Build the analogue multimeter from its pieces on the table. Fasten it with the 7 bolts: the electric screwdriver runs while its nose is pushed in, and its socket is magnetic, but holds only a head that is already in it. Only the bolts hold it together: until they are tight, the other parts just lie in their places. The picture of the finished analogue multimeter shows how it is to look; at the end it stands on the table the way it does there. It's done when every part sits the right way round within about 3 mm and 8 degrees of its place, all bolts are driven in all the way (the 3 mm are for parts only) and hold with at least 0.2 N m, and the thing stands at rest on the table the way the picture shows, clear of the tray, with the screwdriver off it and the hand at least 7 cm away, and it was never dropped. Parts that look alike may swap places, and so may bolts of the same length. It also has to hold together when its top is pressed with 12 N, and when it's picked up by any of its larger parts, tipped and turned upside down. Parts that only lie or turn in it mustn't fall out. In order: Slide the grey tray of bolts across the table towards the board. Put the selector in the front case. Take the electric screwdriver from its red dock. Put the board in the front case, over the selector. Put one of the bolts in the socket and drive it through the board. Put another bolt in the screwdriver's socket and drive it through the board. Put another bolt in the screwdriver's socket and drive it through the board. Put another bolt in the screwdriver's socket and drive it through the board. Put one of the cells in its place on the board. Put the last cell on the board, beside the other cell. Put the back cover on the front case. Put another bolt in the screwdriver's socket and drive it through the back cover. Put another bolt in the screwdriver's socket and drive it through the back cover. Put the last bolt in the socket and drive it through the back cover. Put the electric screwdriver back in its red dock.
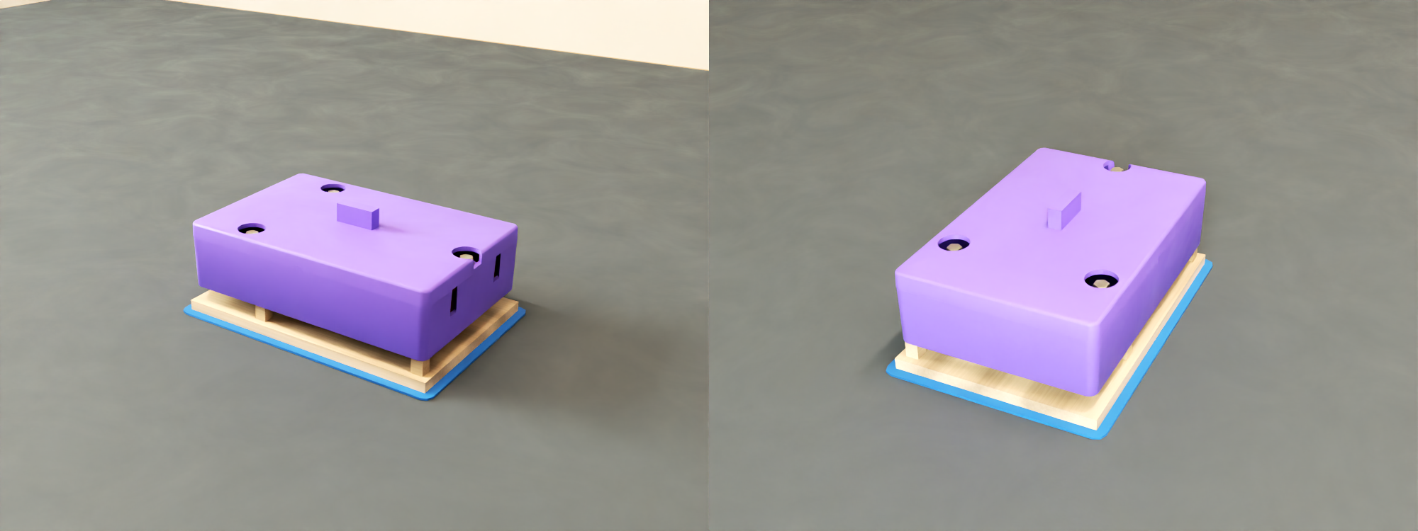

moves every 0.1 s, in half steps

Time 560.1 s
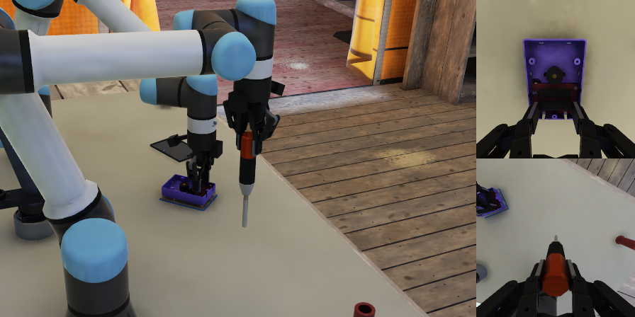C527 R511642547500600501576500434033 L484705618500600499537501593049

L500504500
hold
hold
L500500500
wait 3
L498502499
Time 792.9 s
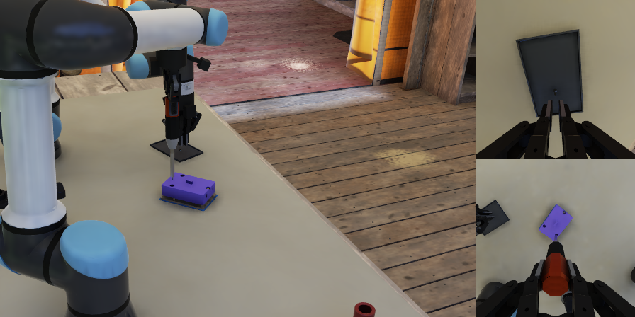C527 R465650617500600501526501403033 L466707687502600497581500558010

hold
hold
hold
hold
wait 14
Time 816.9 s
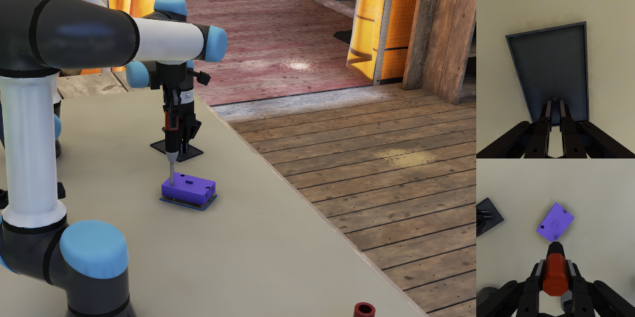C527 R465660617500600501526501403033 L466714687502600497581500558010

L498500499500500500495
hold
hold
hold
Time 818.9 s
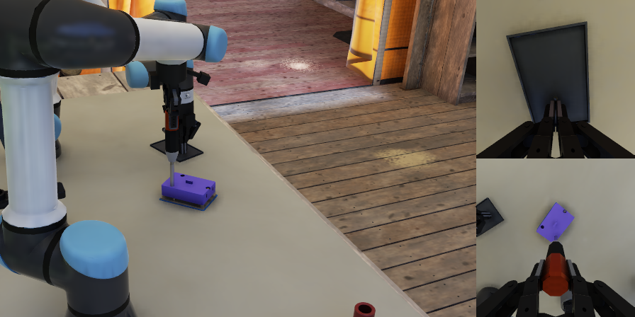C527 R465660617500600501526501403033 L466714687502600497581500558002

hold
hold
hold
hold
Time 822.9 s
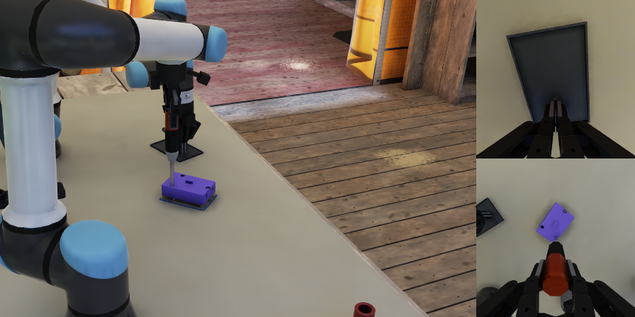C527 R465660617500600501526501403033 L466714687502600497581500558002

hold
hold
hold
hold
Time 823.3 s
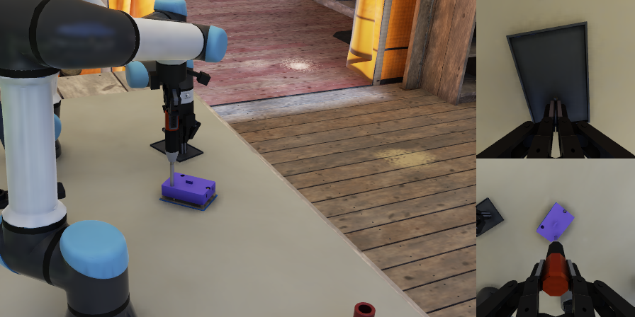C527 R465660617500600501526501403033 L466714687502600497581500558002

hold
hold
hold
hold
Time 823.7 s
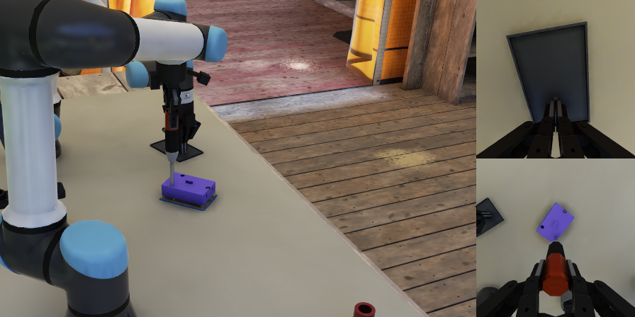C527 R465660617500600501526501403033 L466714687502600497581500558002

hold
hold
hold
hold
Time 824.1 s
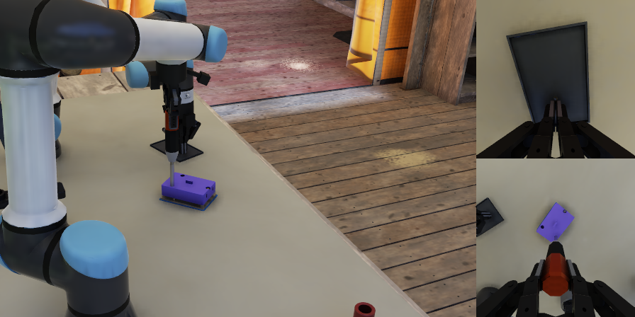C527 R465660617500600501526501403033 L466714687502600497581500558002

R498508499500496500500
R498508499500490500500
R498482499500490500500
R500438500
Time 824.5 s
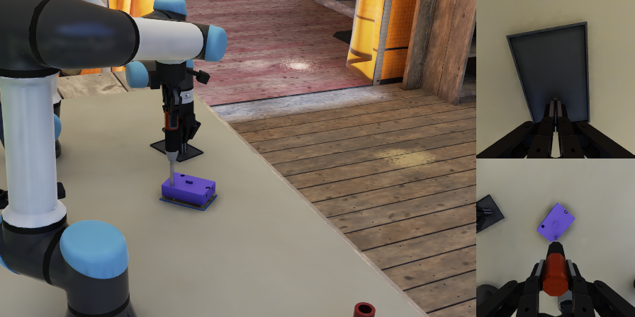C527 R464658617501600501531501405033 L466714687502600497581500558002

R500424500
R501446498
R501480498
hold
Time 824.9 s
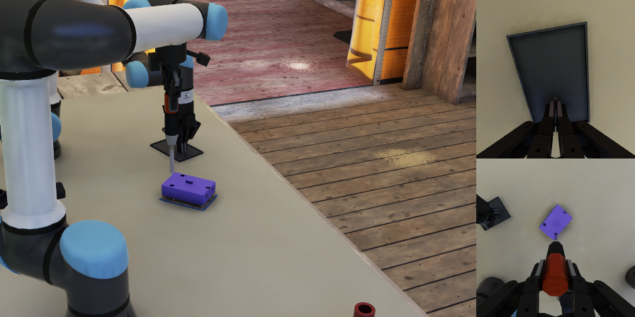C527 R464647616500600501531501405033 L466714687502600497581500558002

hold
hold
hold
hold
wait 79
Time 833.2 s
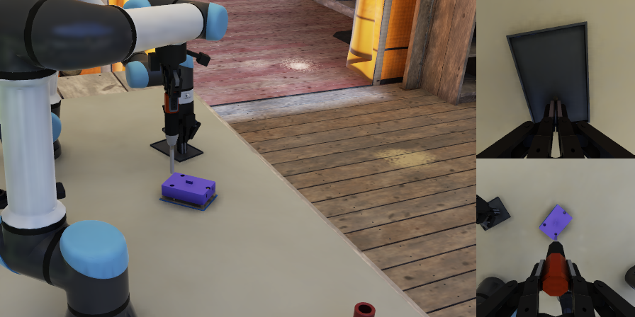C527 R464647617500600501531501405033 L466714687502600497581500558002

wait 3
R501492503500496500500 L501494503
R501482507500490500500 L499484502
R502474521500484500500 L500478500497492501500
R506472540500474500500 L501480498491480500500
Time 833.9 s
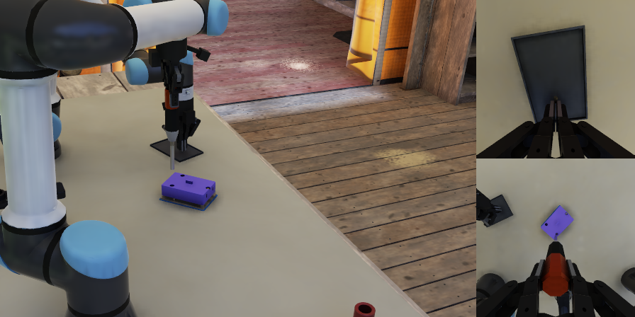C527 R465644619500600501538501407033 L466711687502600496580501560002

R511476553500468500500 L501484498484472502500
R512482560500468500500 L501486498481468503500
R512488562500468500500 L501488498483468503500
R509494563500466500500 L502488496483468503500
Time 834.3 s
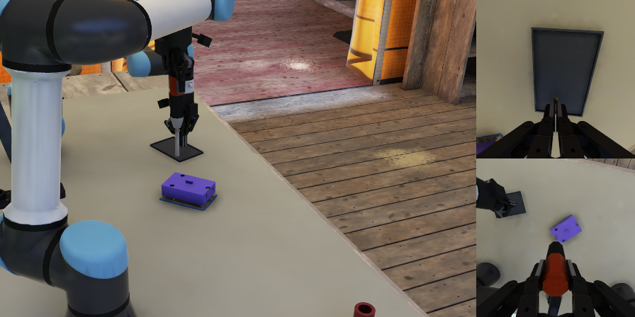C527 R467641631500600500559500419033 L466708686503599485564510576002

R508494565502466501500 L502486495482468505500
R507494567502466501500 L500486496481466507500
R508494565500466500500 L501486494481468507500
R509494563500466500500 L501486494481470507500
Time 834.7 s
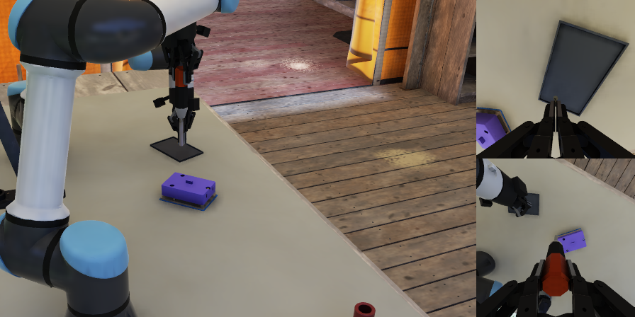C527 R469640645500600500578500437033 L466705685504596473543523587002

R509496559502470501500 L501486492483470510500
R509500548503474499500 L501488492482468512500
R507504534503480499500 L501490492482470512500
R503508519500486500500 L502492490482470512500
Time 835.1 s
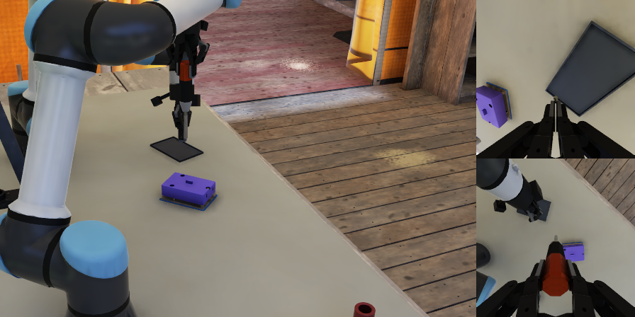C527 R471640656500600501589500454033 L466702683504592461520537591002

R501506507 L503492488481470513500
L501492487481470513500
R500498500 L501494487481470513500
L502496486482472516500
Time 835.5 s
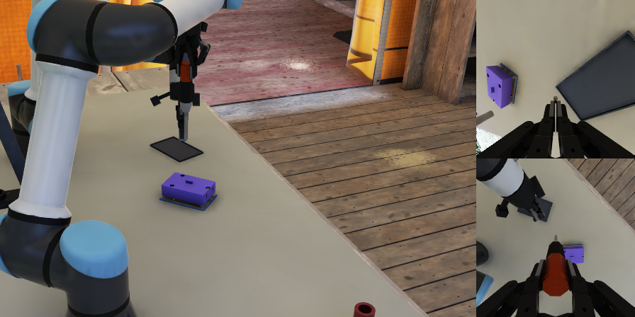C527 R471641657500600501590500457033 L467700681506587450495550586002

L502496486481474518500
R500498500500498500500 L502496486481472518500
L502498486481472518500
L503500484481474518500
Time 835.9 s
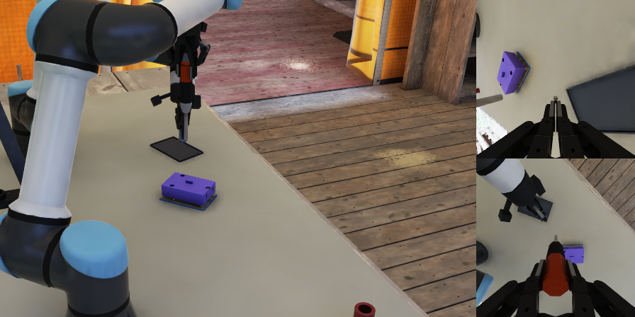C527 R471641657500600501590500457033 L467700677506580440471559575002

L502500486481476518500
L502500486482476520500
L502500486481476522500
L502502486481476522500
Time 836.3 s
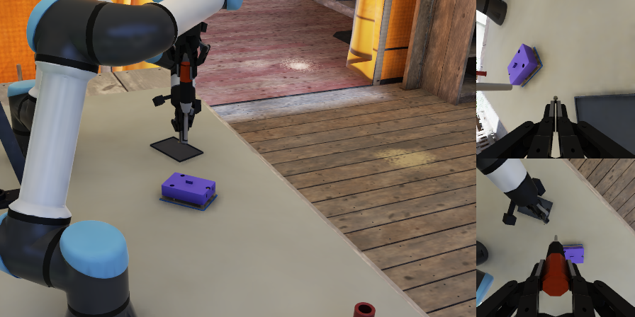C527 R471641657500600501590500457033 L468700674506572431449562559002

L500500485481478522500
L502500486481478522500
L502500486480478524500
L502500486480480524500
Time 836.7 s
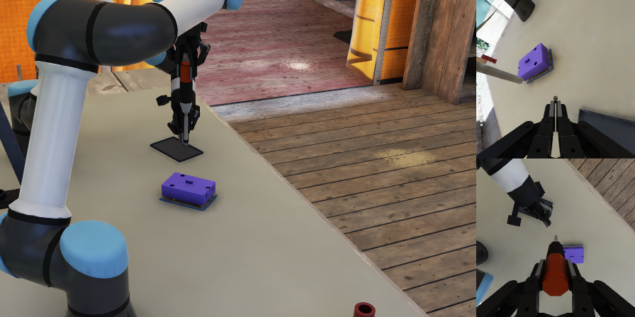C527 R471641657500600501590500457033 L468700671507563422429558540002

L502500486480482524500
L501500487481482527500
L501498487481482527500
L501500487481482527500
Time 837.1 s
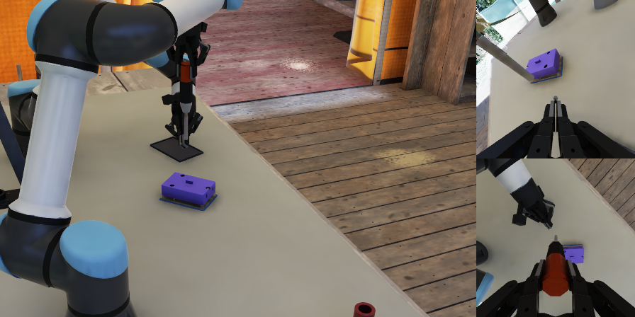C527 R471641657500600501590500457033 L468700668507552415414547522002

L502500486481484527500
L502500486481484529500
L502498486481486529500
L501498487481488529500
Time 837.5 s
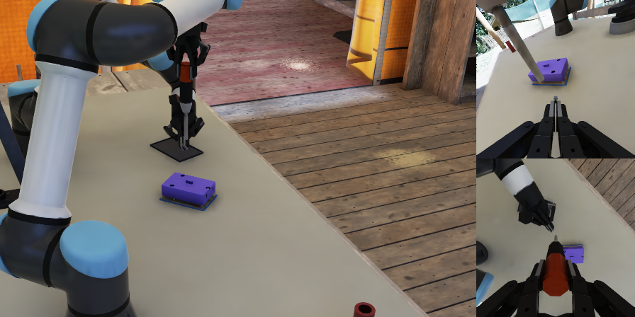C527 R471641657500600501590500457033 L469699665507542409405530506002

L501500487481488529500
L501500487481488529500
L501498487483490528500
L503498488485492524500
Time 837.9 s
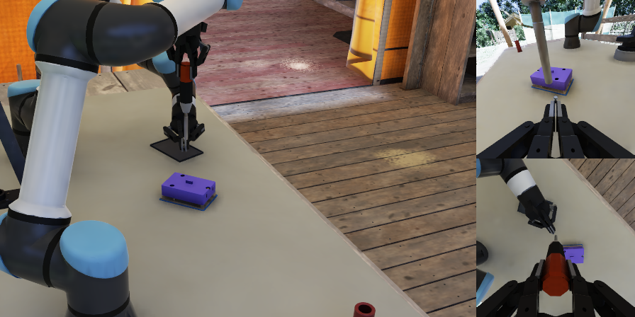C527 R471641657500600501590500457033 L469699662508531405400508495002

L502500486488494517500
L502500481
L501500483
hold
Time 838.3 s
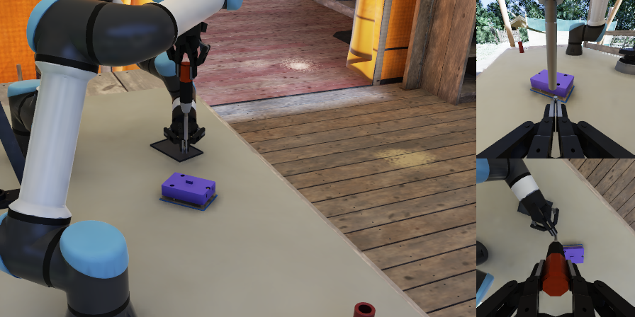C527 R471641657500600501590500457033 L470699659508526404400500492002

hold
hold
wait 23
R499504497
R495512496500498500500
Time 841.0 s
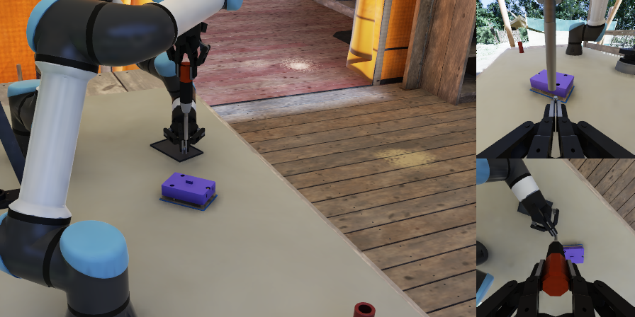C527 R471642656500600501590500457033 L469699658508526404400501492002

R494514495500496500500
R495510496500496500500
R499506497 L500498500
R501506498
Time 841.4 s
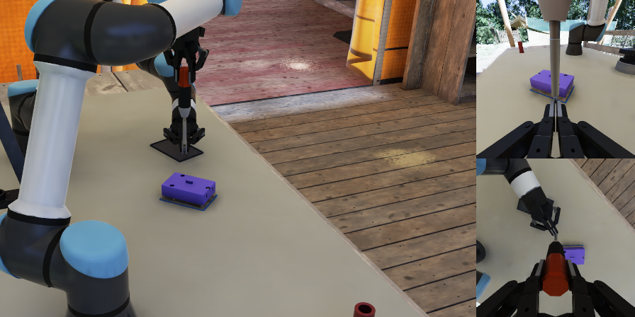C527 R470645656500600501591500459033 L469699658508526404400501492002

R501502498
R500500500
hold
hold
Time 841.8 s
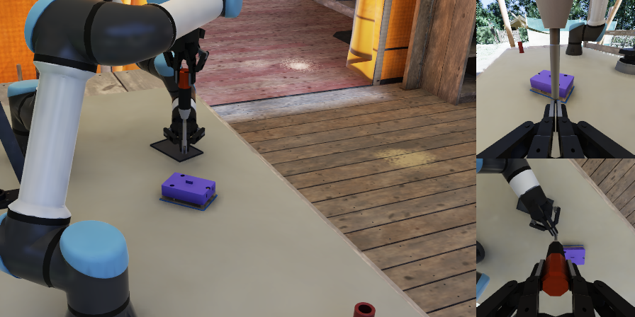C527 R470646656500600501591501459033 L469699658508526404400501492002

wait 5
R499500497
R499502497
hold
R500500500
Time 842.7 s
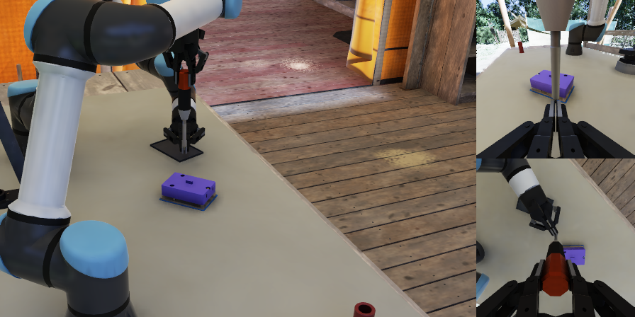C527 R470646655500600501591501459033 L469699658508526404400501492002

R500500500
R500502500500502500500
R499502502500508500500
R499502502500512500500
R500502500500516500500
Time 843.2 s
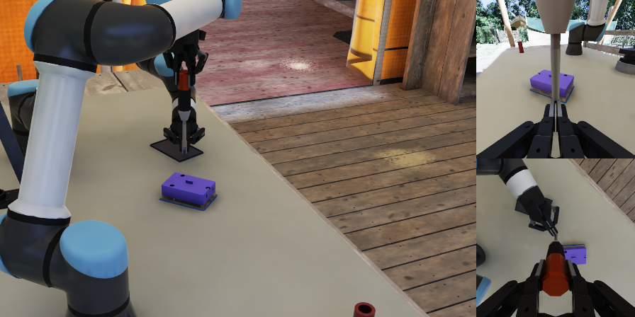C527 R470647655500600500589500455033 L469699658508526404400501492002

R500498500500518500500
R500500500500518500500
R500500500500514500500
R500500500500508500500
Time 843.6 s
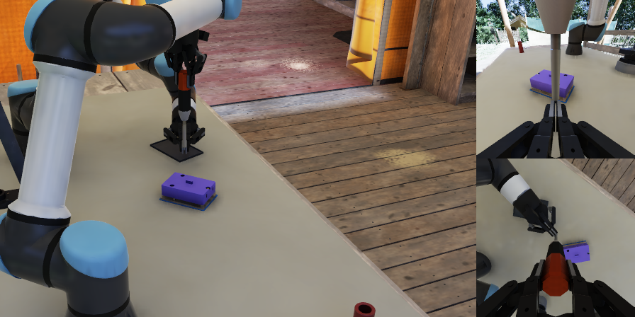C527 R470647655500600500583500444033 L469699658508526404400501492002

hold
hold
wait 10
L500500500500500500504
hold
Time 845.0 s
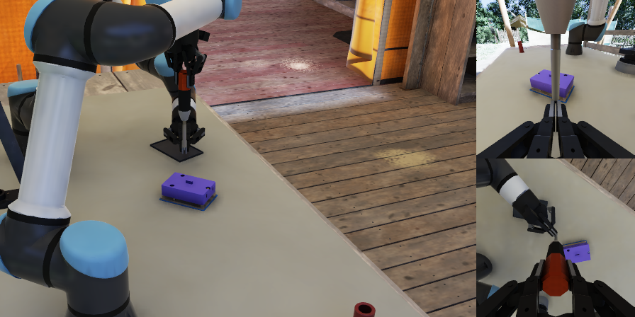C527 R470647655500600500582500443033 L469699658508527404400501492002

R500494500 L498498504
R500486500 L500498511
R500480485 L497496521506500501500
R502478457 L495492531521500503500
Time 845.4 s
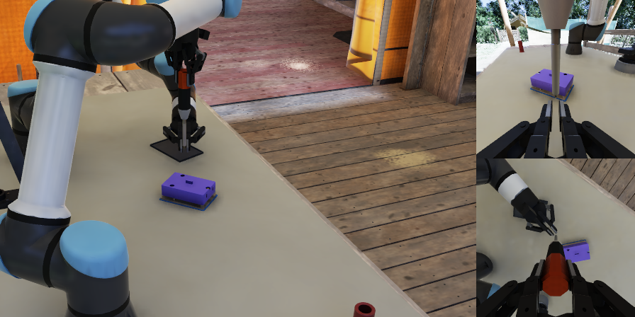C527 R469645654500600500582500443033 L469699661508528404400501492010

R502484433 L490486537531500503500
R502498418 L483484538536500503500
R503514420 L478484539539500502500
R505524434 L476484540540500503500
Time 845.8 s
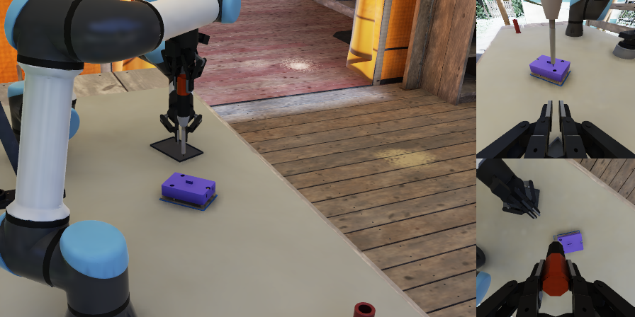C527 R470645638500600501582501443033 L466696669507551414400501492010

R503528455 L473484541540500505500
R502522477 L473482541540500505500
R500512491 L472482538542502504500
R501504498 L473482536542502504500
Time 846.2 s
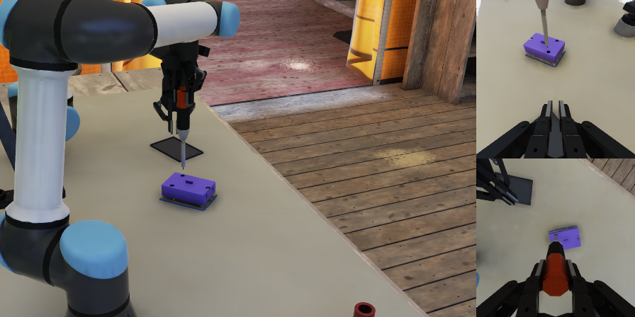C527 R471650632500600500582500443033 L460692678506574432400500492010

L471480535540500503500
R500498500 L469480534540500503500
L468482536542500504500
L468484538540500505500
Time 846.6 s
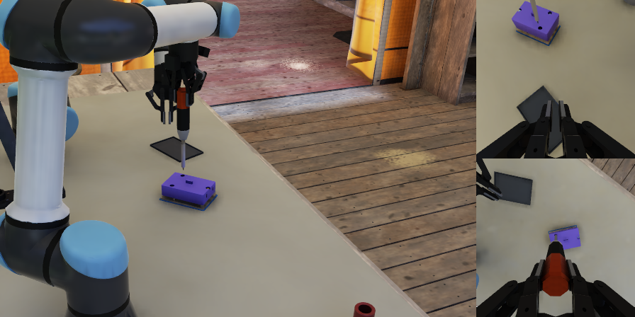C527 R471651632500600500582500443033 L453688685504590457400501492010

L466484537540500505500
L465486539542500504500
L468494536538502504500
L473506532533502504500
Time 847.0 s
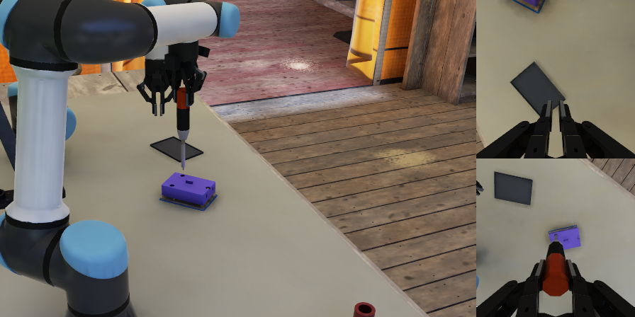C527 R471651632500600500582500443033 L446685694502599483400501492010

L479514521530500502500
L489516510521500503500
L497512503513500501500
hold
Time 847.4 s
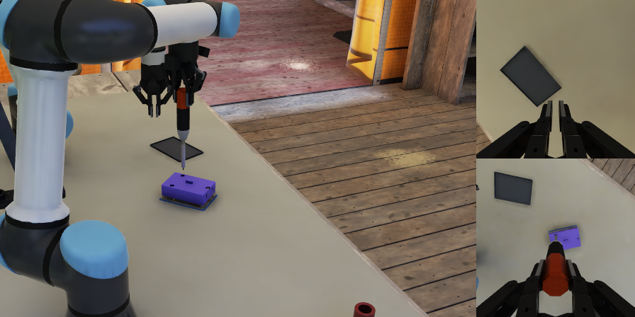C527 R471651632500600500582500443033 L444688697501600499400501492010

hold
L498500499
hold
hold
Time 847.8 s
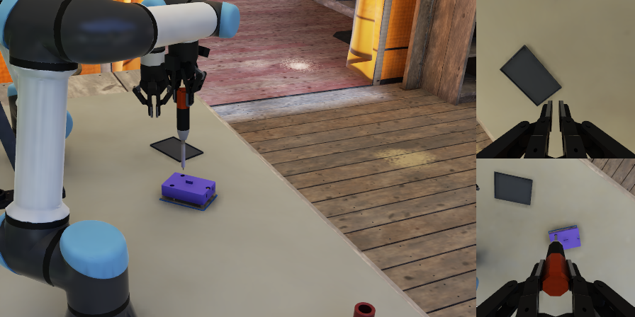C527 R471651632500600500582500443033 L443688697501600499400501492010

hold
hold
hold
hold
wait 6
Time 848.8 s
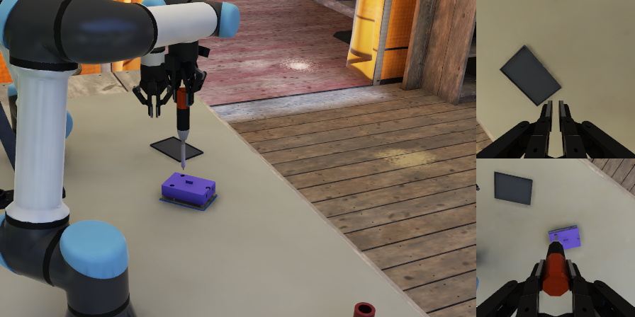C527 R471651632500600500582500443033 L443688697501600499400501492010

hold
hold
hold
hold
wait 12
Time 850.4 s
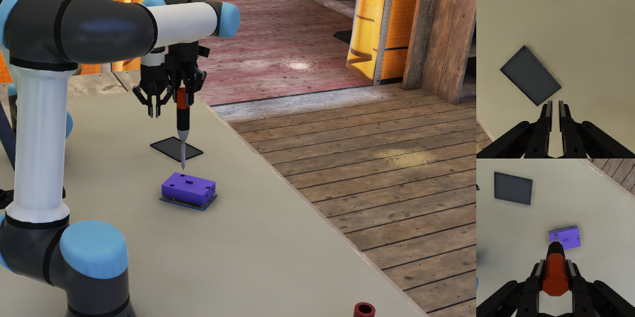C527 R471651632500600500582500443033 L443688697501600499400501492010

hold
hold
hold
hold
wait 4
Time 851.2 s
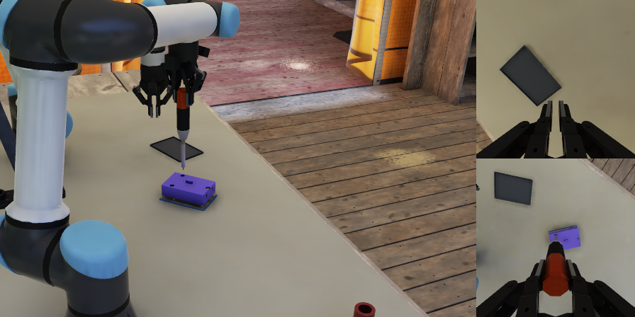C527 R471651632500600500582500443033 L443688697501600499400501492010

hold
hold
hold
hold
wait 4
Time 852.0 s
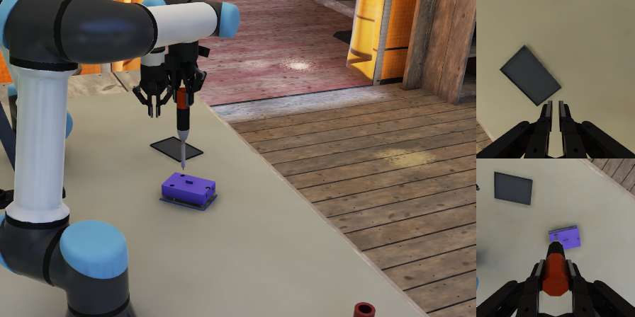C527 R471651632500600500582500443033 L443688697501600499400501492010

hold
hold
hold
hold
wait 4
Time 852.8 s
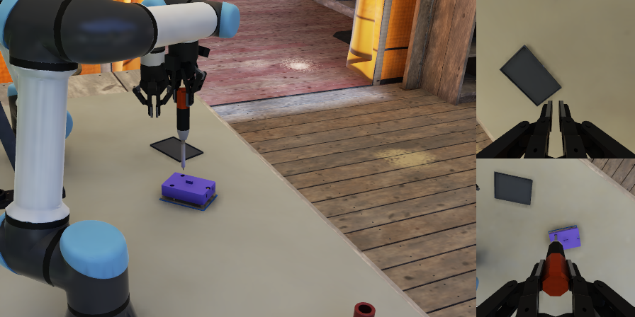C527 R471651632500600500582500443033 L443688697501600499400501492010

hold
hold
hold
hold
hold
